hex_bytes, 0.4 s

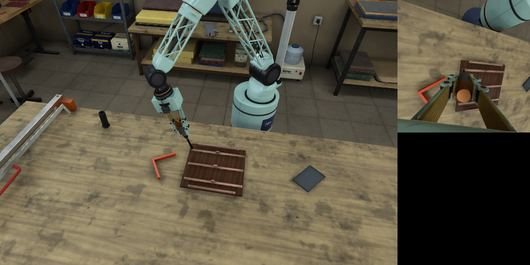R -87 960 992, 32 95 -4, 93 -32 -19, 30. Base. Camera 1120, 0 70 71, 100 0 0

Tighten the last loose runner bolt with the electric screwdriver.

7E68077FF80681B809FF7800800800
